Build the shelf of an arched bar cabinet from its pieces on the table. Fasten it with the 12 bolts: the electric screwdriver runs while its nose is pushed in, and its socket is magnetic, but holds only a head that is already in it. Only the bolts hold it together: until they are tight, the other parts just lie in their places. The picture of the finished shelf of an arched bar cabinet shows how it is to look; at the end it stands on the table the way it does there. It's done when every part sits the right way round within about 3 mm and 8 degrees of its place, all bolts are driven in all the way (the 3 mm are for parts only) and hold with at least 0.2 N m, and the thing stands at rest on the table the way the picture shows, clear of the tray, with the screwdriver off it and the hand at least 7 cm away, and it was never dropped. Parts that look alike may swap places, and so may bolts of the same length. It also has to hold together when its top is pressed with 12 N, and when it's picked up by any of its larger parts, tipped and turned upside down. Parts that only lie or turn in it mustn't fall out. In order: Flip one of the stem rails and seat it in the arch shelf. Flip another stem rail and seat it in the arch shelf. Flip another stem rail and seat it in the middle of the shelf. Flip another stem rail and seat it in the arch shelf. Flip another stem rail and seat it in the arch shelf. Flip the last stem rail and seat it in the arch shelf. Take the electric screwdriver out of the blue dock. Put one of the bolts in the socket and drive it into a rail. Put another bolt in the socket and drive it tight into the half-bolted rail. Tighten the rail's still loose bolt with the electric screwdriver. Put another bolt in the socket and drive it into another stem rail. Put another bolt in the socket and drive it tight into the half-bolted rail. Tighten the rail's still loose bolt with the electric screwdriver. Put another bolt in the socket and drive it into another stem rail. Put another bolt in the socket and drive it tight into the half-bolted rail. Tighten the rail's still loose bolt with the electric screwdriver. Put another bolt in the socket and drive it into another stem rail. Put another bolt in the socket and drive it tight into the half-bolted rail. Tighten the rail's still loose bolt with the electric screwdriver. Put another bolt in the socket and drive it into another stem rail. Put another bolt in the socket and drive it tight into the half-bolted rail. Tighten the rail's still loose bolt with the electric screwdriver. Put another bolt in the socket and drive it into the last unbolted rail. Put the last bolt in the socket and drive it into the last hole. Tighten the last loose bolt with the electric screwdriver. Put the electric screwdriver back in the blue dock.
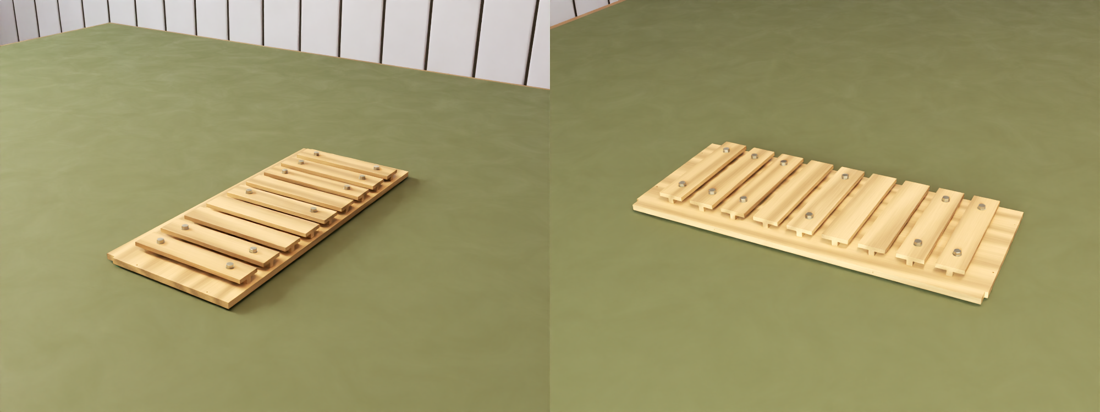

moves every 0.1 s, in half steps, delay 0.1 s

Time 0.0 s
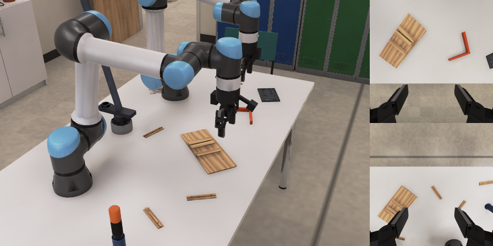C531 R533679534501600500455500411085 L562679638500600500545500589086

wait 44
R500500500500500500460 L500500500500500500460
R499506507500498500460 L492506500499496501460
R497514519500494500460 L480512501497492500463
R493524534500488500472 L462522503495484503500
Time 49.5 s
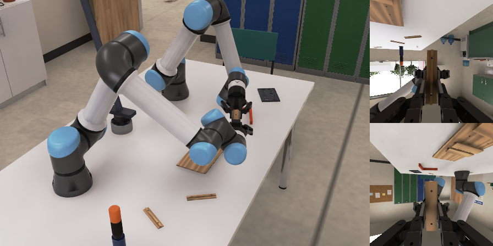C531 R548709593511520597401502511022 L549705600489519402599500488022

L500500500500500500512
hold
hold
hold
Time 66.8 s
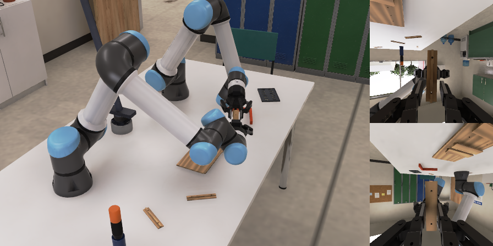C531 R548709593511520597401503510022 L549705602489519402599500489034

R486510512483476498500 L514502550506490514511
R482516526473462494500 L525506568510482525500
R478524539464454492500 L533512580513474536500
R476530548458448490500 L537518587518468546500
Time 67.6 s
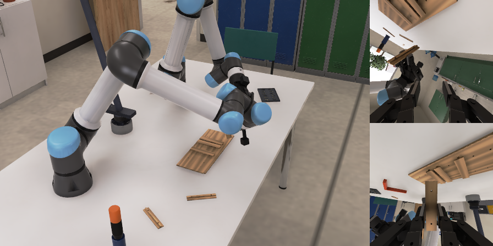C531 R540720607464564568413503451022 L562710634512537408583547529045

R475530552449452476500 L525520598512460546500
R477530552450456472500 L521520599511458542500
R479530554451458467500 L518518602509456538500
R480530552451460464500 L518518602506456538500
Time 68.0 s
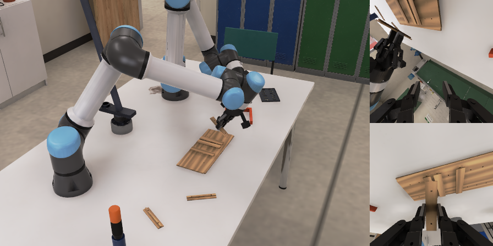C531 R535726619462589526434494425022 L568714655524548416551567554045

R482532551455464463500 L517516601505456537500
R484536545463470464500 L514516601503454538500
R486540536471478469500 L511516601501454538500
R490540523480486477500 L511516604499454537500
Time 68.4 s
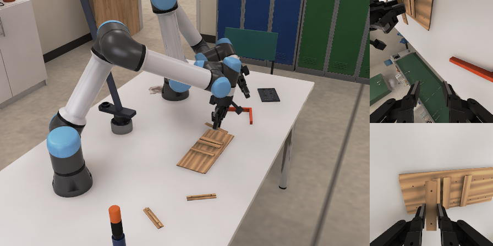C531 R532734629483598490451483415022 L571718677535558426511576565045

R494536513488492486500 L513514603496454537500
R496528504 L516514605495454539500
R499518501 L517512604494454537500
L516512603492456536500
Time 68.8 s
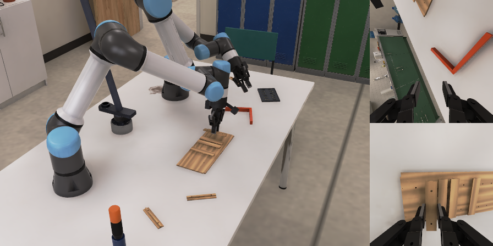C531 R531740631492598482454480414022 L574721699542565436470576557045

L514512604491458535500
L513512603488460535500
R500502500 L510514603486462536500
L510514603485466535500
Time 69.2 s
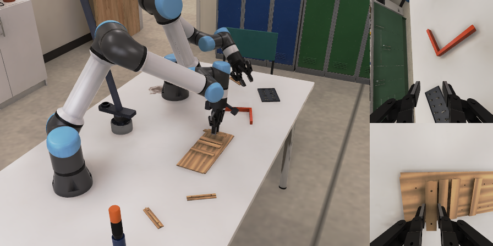C531 R531741631492598482454480414022 L577724721543570443436568536045

L507514603485466532500
L503514602482466532500
L497514602481466534500
L488516600479468532500
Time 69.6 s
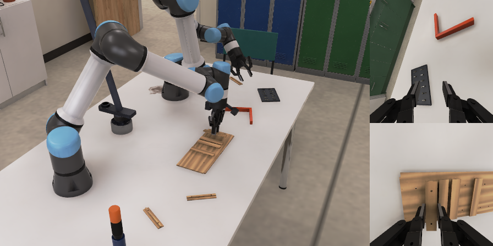C531 R531741631492598482454480414022 L578727743540572444416553508045

L477518600476466532500
L471520598476466532500
L470520597475468531500
L470520597473472530500
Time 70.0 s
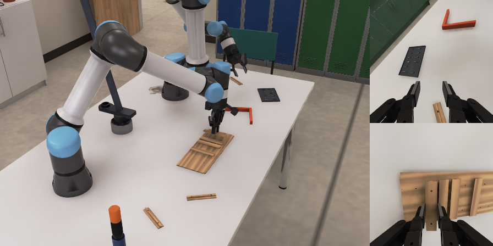C531 R531741631492598482454481414022 L574731764537571440407530478045

L471520592475474528500
L475524579476480524500
L479530565480484520500
L487532545488490513500
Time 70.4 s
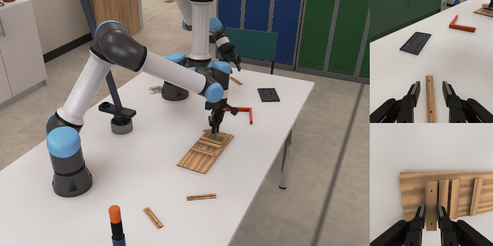C531 R531741631492598482454480414022 L568736783535566434409506458045

L493530526493494507500
L498524511
L502516504
hold
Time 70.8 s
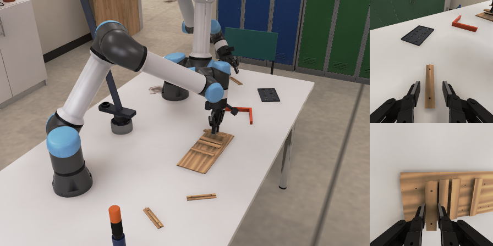C531 R531741631492598482454480414022 L567741788535564432411499455045

hold
hold
hold
hold
hold
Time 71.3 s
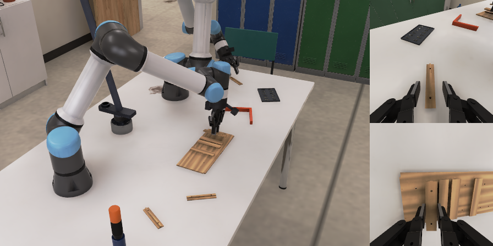C531 R531741631492598482454480414022 L567742788535565432411500455045

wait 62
R499502501 L500504500500500500485
R499508501 L499514504
R497512500500498500500 L499522507500498500500
R499516499 L500524508
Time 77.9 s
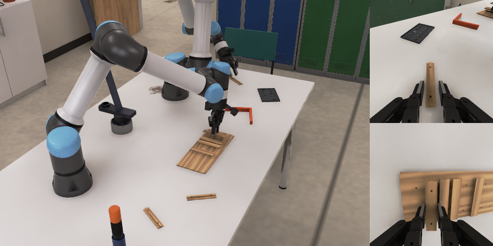C531 R531742631492598482454480413022 L567744789535565432411500454030

R500516500500498497500 L500524506500498500500
R501514501 L500518503
R501508501 L500510500
R500506500
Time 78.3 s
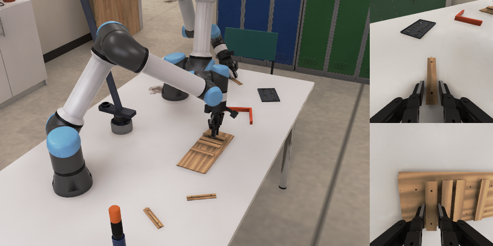C531 R531745632493598482455481413022 L567748790535564432412500453030

hold
R499502499
R500500500500500500515 L499502499500500500488
R500500500500500500504
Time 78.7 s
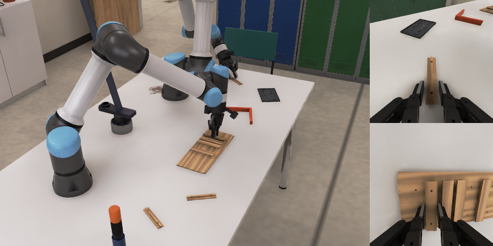C531 R531746631493598482455481413022 L567748790536565432412500453030

hold
L501502499
hold
L501502499500500500495
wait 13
R500498500 L501498499
R500494500 L501492499
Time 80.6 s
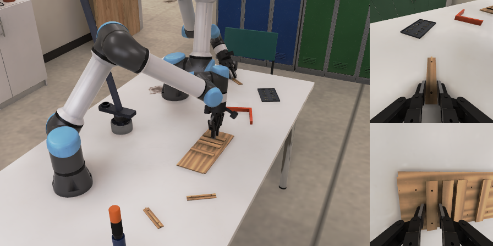C531 R531746631493598482455481413026 L567748790536564432412500453022

R500484500 L501480499
R500474497501502501500 L501468496
R502464491506508503500 L498462485504504496500
R505460483511518502500 L497460468507506490500
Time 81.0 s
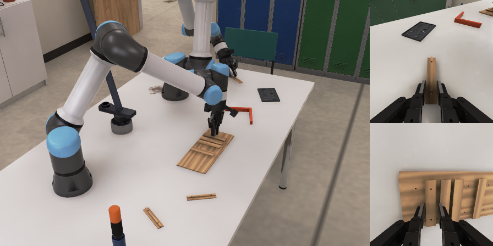C531 R531743631493598482454481413026 L567744789536565433412500453022

R507458471520532502510 L497464446512510484500
R508464459530544503500 L497470425516514479500
R510468447537554504500 L498474409518516474500
R512472441541558505500 L495480404521518471500
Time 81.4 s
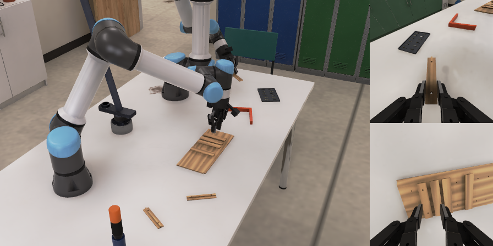C531 R532734625489599499436492423036 L566736778539566436409514460022

R512474441543560506500 L493482403523520472500
R514474440546560506500 L493482403523522472500
R514474440544558505500 L495484404523524472500
R515474438544558505500 L496484402521528471500
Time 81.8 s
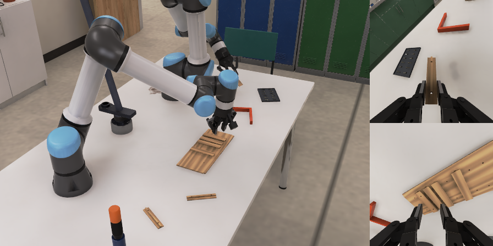C531 R534728613493594533410509458036 L564732757544567441411539478022

R514474440547554505500 L495482401521530471500
R512476438547552505500 L493480403521534471500
R515476438547550502500 L493480403521540471500
R515474438547546502500 L493482403518546471500
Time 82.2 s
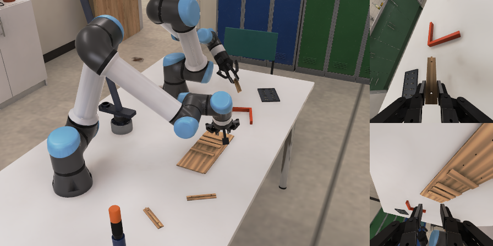C531 R537722599511578562401513502036 L563729735547567442421560506022

R517476442547542502500 L495480401517552469500
R519482452544536499500 L495480401517558467500
R518490468537528498500 L495482401515562465500
R516496485527518500500 L493482400512564465500
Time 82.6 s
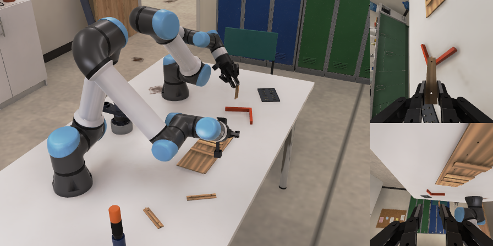C531 R540717587533554577407506536036 L561725714538566435446573541022

R514502499517510499500 L495480401509564463500
R512506511 L495480401508566461500
R508506509 L495480401504566463500
R503502505 L495482401499564462500
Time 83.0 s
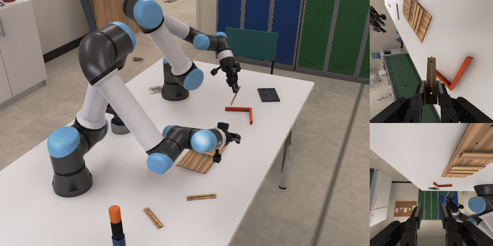C531 R543717586541543580411501545036 L559721692521564426493577564022

L493482403496560459500
L492482404495558461500
L490482403494556462500
L492482401491554462500
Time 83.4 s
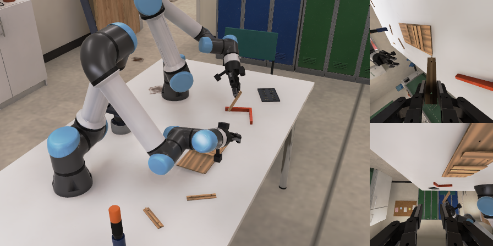C531 R544717587541543581410501545036 L557717671503560420544571555022

L495484401487552461500
L493486403485550463500
L493484400484548464500
L494482398483544466500
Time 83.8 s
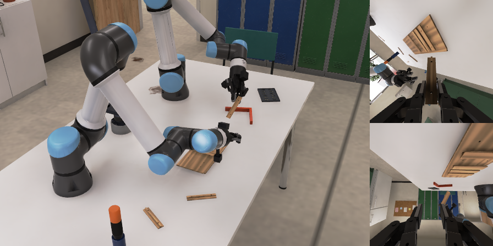C531 R544717586541543581410501545036 L555713650486556418579556525022

L497480398480542466500
L499480400478542464500
L499482402477540466500
L499484402477536466500
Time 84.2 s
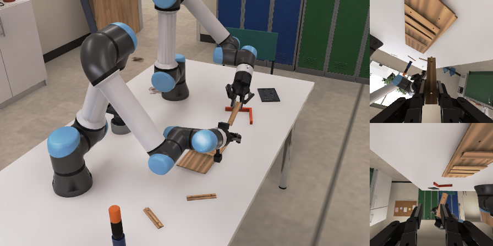C531 R544717586541543581410501545036 L553709628472550418593534489022

L499484408477532469500
L499484421479528473500
L499490438483522480500
L501494457488514486500
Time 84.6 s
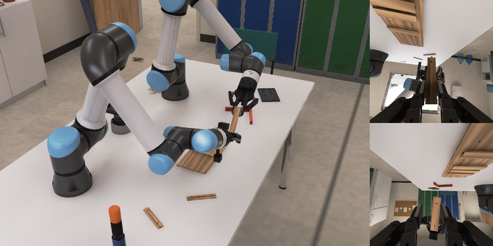C531 R544717586541543581410501545036 L551705608462544419592508462022

L501498474493506493500
hold
hold
hold
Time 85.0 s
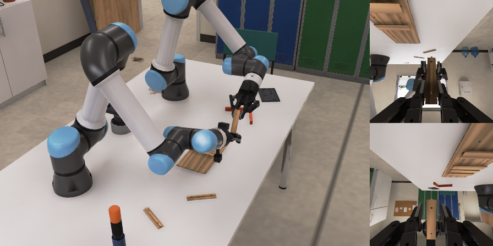C531 R543717586541543581410501545036 L551704602459542419589500455022

L501502501500500500500
hold
L501500499
hold
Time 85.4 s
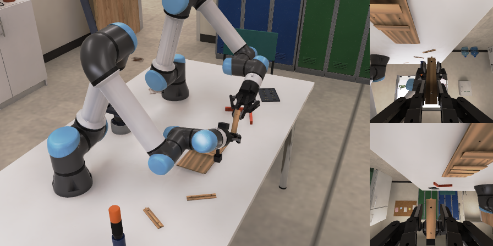C531 R543717586541543581410501545036 L551704602459542419589500455022

L500500500
hold
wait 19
R501496501500500500494
R503490505
